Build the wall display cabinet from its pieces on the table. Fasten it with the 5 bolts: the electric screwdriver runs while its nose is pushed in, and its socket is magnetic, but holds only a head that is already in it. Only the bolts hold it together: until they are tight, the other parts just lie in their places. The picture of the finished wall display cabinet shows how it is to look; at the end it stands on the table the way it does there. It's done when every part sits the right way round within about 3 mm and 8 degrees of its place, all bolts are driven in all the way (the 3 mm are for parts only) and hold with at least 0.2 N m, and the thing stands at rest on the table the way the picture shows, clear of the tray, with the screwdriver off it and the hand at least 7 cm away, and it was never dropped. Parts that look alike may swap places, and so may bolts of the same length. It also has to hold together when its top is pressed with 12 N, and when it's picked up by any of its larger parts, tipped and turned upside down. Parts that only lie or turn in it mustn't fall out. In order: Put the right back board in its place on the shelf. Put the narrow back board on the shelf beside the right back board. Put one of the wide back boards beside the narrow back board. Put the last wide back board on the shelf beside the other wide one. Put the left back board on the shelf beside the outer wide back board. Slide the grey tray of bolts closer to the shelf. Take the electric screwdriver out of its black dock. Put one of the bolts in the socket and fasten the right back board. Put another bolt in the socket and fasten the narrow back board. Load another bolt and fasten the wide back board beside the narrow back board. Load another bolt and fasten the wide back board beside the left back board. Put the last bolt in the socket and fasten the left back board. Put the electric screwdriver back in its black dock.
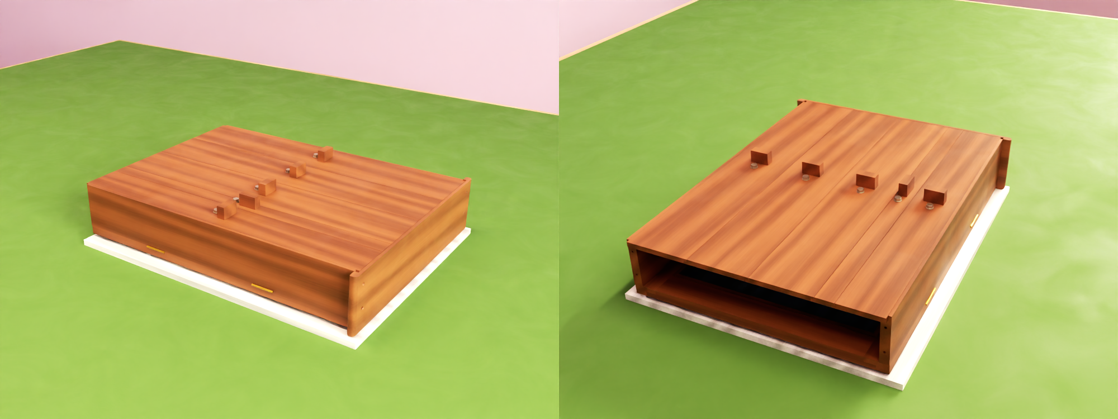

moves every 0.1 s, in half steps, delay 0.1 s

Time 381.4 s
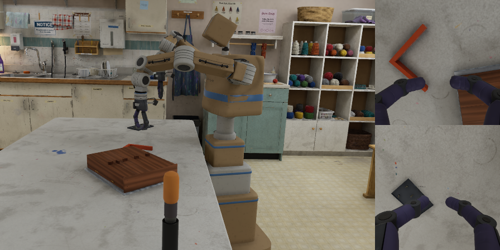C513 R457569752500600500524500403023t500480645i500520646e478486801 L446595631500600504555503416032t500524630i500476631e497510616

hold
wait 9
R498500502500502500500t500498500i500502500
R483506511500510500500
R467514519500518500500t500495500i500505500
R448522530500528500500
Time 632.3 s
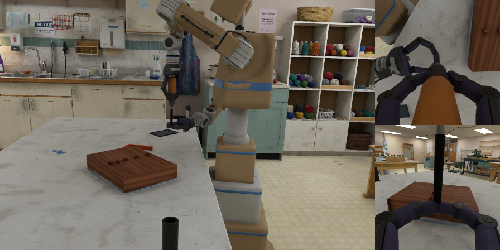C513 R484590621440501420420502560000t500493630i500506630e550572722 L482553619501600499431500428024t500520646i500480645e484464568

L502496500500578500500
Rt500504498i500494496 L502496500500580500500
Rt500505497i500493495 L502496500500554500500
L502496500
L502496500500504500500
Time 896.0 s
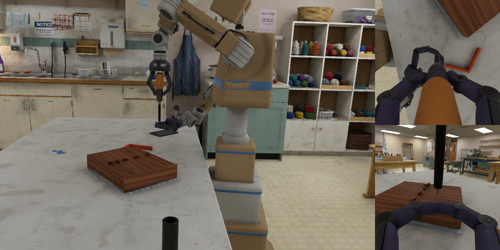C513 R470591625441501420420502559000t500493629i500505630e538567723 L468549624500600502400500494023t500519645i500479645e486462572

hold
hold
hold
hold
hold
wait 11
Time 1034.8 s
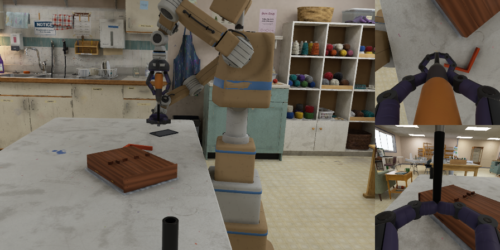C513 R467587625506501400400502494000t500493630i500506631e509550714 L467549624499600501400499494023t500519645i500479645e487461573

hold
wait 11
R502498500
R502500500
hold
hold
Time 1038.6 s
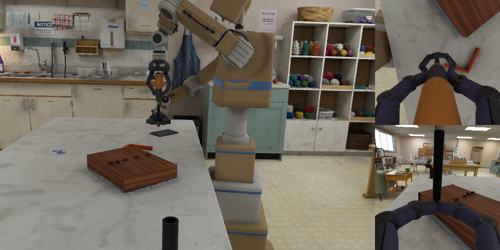C513 R467587625506500400400502494000t500493630i500506631e509550714 L467549624499600501400499494023t500519645i500479645e487461573

R504494499
hold
R504494499
R502494500
hold
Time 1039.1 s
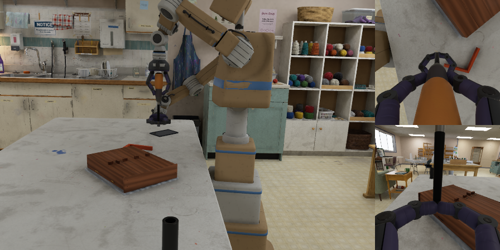C513 R467587625506500400400502494000t500493630i500506631e509550714 L467549624499600501400499494023t500519645i500479645e487461573

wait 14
R504500501
hold
hold
R504496499
R506494499
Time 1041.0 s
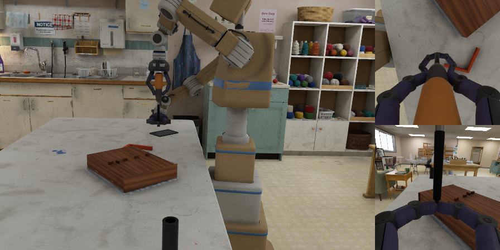C513 R467587626506500400400502494000t500493630i500506631e509550714 L467549624499600501400499494023t500519645i500479645e487461573

R506492499
hold
R502494498
hold
hold
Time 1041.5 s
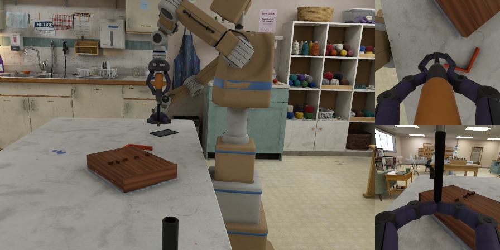C513 R467587625506501400400502494000t500493630i500506631e509550714 L467549624499600501400499494023t500519645i500479645e487461573

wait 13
L502496500500520500500
L502496500500552500500
L502498498502576500500
L502498498502580500500
L504496499500580502500
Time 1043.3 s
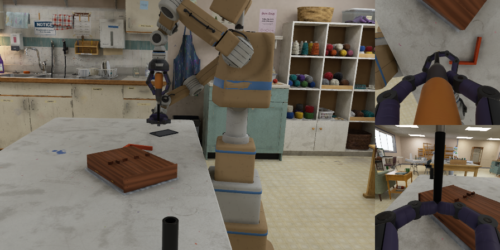C513 R467586625506500400400502494000t500493630i500506630e509550714 L467549625500600501402499519023t500519645i500479645e487460573

L502496500500580502500
L502498500500582500500
L502498500500582500500e510488513
L502498502500580500500
L503496504500580500500
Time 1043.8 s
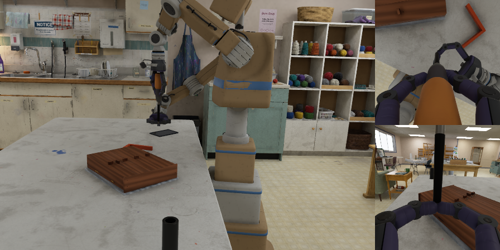C513 R467586625506500400400502494000t500493630i500506630e509550714 L468549625501600502447499585023t500519645i500479645e490457574

L502496502502582500500
R504496499 L502496500502582500500
L504496499500580502500
L504496499500580502500
L502496500500540500500
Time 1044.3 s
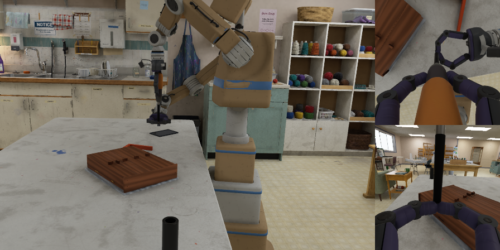C513 R467586625506500400400502494000t500493630i500506630e509550714 L469549625502600501518499598023t500519645i500479645e493454577

L502496498502472500500
L501496496502428500500e491510491
L502496498500414500500
L502496498500436500500
L502496498500468500500
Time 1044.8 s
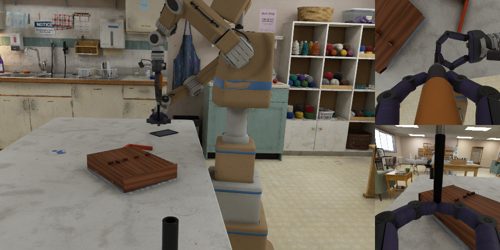C513 R467586625506501400400502494000t500493630i500506630e509550715 L468549624502600502497498600023t500519645i500479645e492455576

L504498497
hold
hold
hold
hold
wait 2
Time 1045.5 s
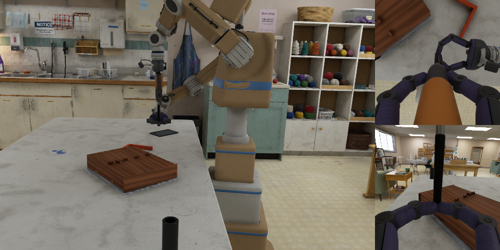C513 R467586625506500400400502494000t500493630i500506630e509550715 L468549624501600502483499599023t500519645i500479645e492455576

hold
Rt500503498i500493495
Rt500503499i500494496
Rt500502499
Ri500495497
hold
R502498502i500496497
R504500499
R504504497
R504510497
R504512497
R504512497t500501500
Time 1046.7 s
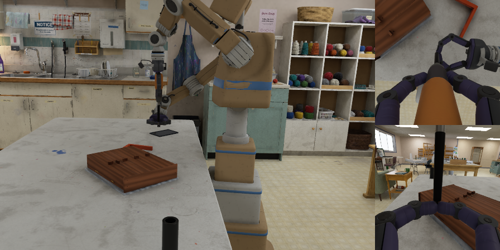C513 R467588625506500400400502494000t500492630i500506630e509550713 L468549624501600502483499599023t500519645i500479645e491455576

R504512497
R504508499t500501500i500498500
R504504499
Rt500501499
Ri500498499
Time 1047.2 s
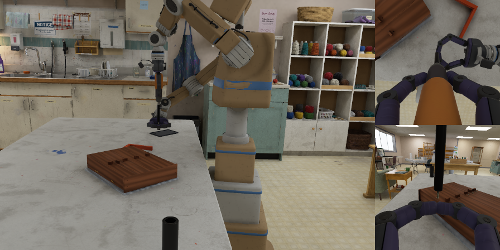C513 R468591625506500400400502494000t500493630i500504630e508550710 L468549624501600502483499599023t500519645i500479645e492455576

Rt500502499
hold
hold
hold
hold
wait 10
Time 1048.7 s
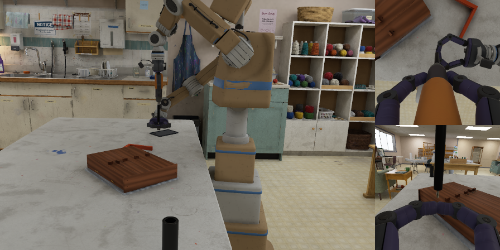C513 R467591625506501400400502494000t500494630i500504630e508550710 L468549624501600502483499599023t500519645i500479645e491455576

hold
hold
hold
hold
hold
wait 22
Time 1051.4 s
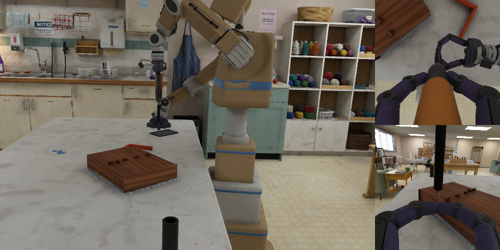C513 R467591625506500400400502494000t500494630i500504630e508550710 L468549624501600502483499599023t500519645i500479645e491455576

hold
hold
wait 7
R504496510 L502494500
R501498522 L502492500
R500496540502500500500 L502488500
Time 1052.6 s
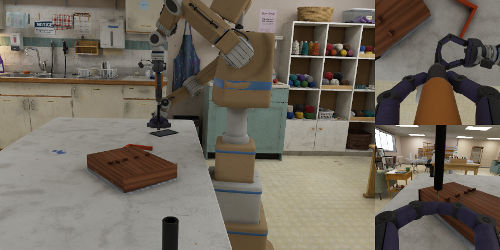C513 R467591626506501400400502494000t500494630i500504630e508550711 L468549624501600502483498599023t500519645i500479645e492455576

R499496557506498501500 L502486500
R497494569513494506500 L501490496500496500500
R495492576520490509500 L498494488500490500500
R492492582526486514500t500500499i500499499 L494502473500480500500
R487492589535484517500t500498500i500503500 L487510457500468500500
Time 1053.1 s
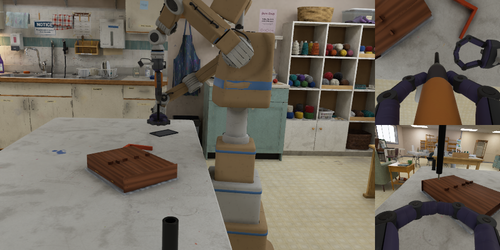C513 R466591641509510401400499490000t500494630i500504630e507545722 L468548624501600502480499598023t500519645i500479645e492455575

R486494593539482518500t500496501i500506501 L483518444500458500500
R486496595542482520500 L478522439498450500500
R488496593541482518500t500495500i500507500 L478520437498448500500
R490496595541480518500t500497500i500503500 L478516435500446500500
R489494597543480520500t500495500i500505500 L479516432500444500500
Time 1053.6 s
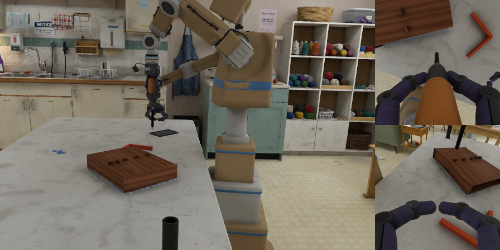C513 R461591667519544412404489474004t500489630i500510631e501527732 L462553610501600502445499583023t500519645i500479645e488458564

R486494595543480520500 L481516432500446500500e486528450
R487498597543480520500 L482514436498446500500
R486502593543482520500 L483512440498446500500
R486500593543480520500e488444490 L480512438498444500500
R488496593543480520500 L482514434500446500500e492536451
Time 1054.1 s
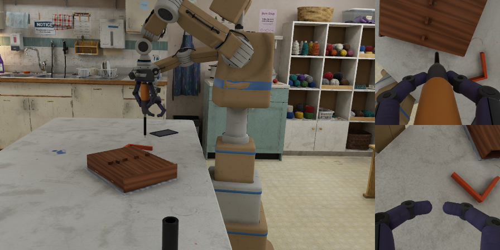C513 R457590693520576438412486454014t500485630i500515631e497510734 L455558594500600502411500546023t500519645i500480645e485464550

R488496595543482520500 L480514436500450500500
R487498599543482520500 L481516440500452500500
R489502599543482520500e497484494 L487522453498460500500
R488502593543482520500 L495528466498472502500e494528485
R492502580537484517500 L499528482498482502500
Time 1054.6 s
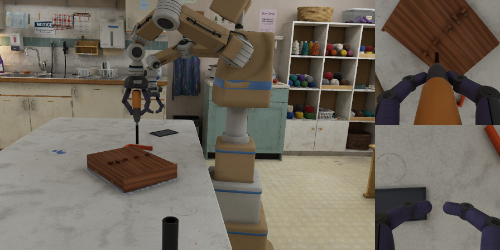C513 R452590719512596474423492436014t500484630i500515631e497499735 L449564578500600501400500503023t500519645i500480645e484471539

R499500557528488512500e503504506 L502524490500492500500
R501494530517494507500 L499508496e494516499
R504500512
R504500501
L502492502
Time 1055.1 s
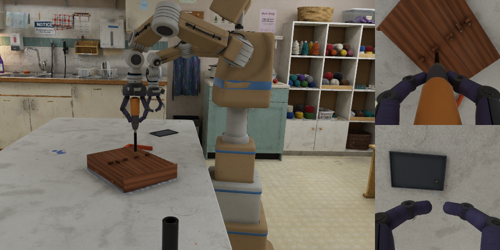C513 R450590732505600495430500429014t500484630i500515631e499499738 L448570574500600501400500494023t500519645i500480645e484477536

hold
hold
hold
hold
hold
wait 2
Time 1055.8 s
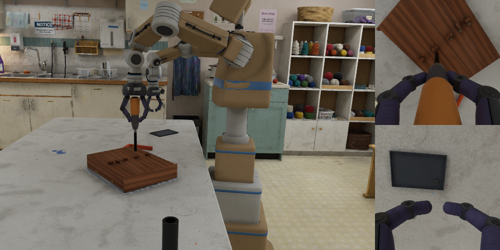C513 R450590732505600496430500429014t500484630i500515631e499499738 L448570575500600501400500494023t500519645i500480645e484477536

hold
hold
hold
hold
hold
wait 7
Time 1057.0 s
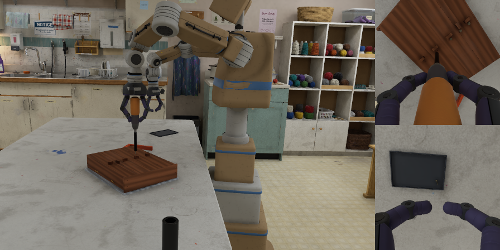C513 R450590732505600496430500429014t500484630i500515631e499499738 L448570575500600501400500494023t500519645i500480645e484477536

hold
hold
hold
hold
hold
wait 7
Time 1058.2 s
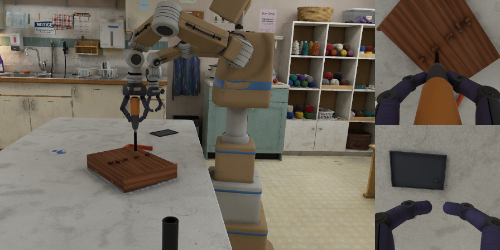C513 R450590732505600496430500429014t500484630i500515631e499499738 L448570575500600501400500494023t500519645i500480645e484477536

hold
hold
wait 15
L502498500
L502504498
L501508496
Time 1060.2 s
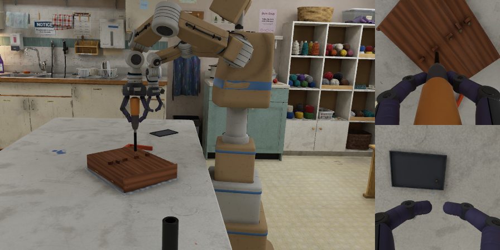C513 R450590732505600496430500429014t500484630i500515631e499499738 L448570575500600501400500494023t500519645i500480645e484477536

L502506498
L502502500
L502500500
L502500500
L502502500
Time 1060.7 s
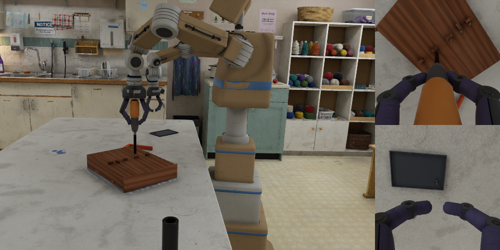C513 R450590732505600496430500429014t500484630i500515631e499499738 L448572574500600501400500494023t500519645i500480645e483478536

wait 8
L504496499
hold
hold
L504498499
hold
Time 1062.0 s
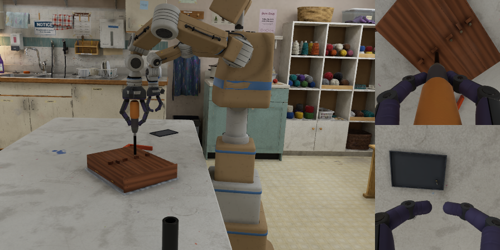C513 R450590732505600496430500429014t500484630i500515631e499499738 L448573574500600501400500494023t500519645i500480645e483479536

L502500500
L502502500
L502502500
L502500500
L502500500
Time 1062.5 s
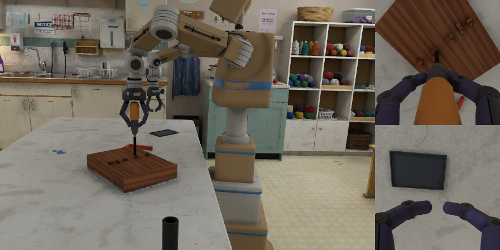C513 R450590732505600496430500429014t500484630i500515631e499499738 L447574574500600501400500494023t500519645i500480645e483480536

L502502500
L502502500
L504502499e494516501
L504502499i500540478
L502496500
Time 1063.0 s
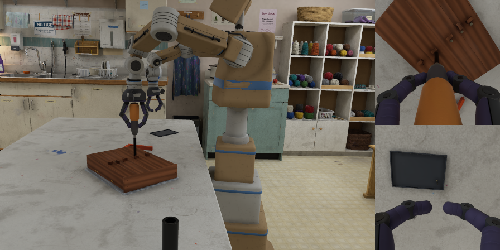C513 R450590732505600496430500429014t500484630i500515631e498499738 L447575574500600501400500494023t500519645i500480645e482481536

hold
hold
hold
R504496499
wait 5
L504498499
L504500499
L504502499
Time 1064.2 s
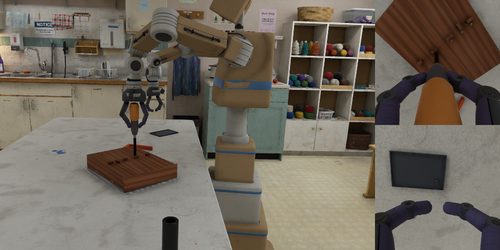C513 R450590732505600496430500429014t500484630i500515631e498499738 L447575574500600501400500494023t500519645i500480645e482482536

hold
L502502500
L502504500
hold
hold
hold
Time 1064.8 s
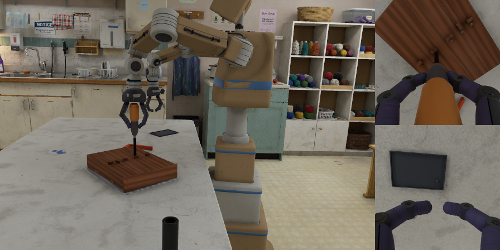C513 R450590732505600496430500429014t500484630i500515631e498499738 L447576574500600501400500494023t500519645i500479645e482482536

hold
L504504499
hold
hold
hold
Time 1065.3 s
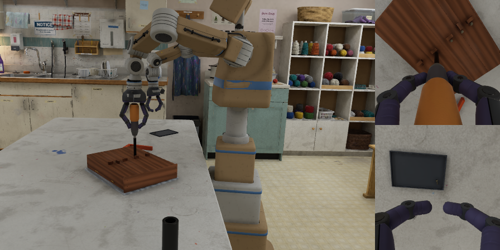C513 R450590732505600496430500429014t500484630i500515631e498499738 L447576574500600501400500494023t500519645i500479645e482482536

hold
Le495534493
hold
hold
hold
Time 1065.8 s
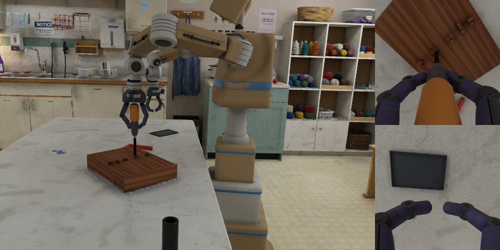C513 R450590732505600496430500429014t500484630i500515631e498499738 L447576574500600501400500494023t500519645i500479645e482486534

L504506497
L504510497
L502512498
L502510500
L504510499
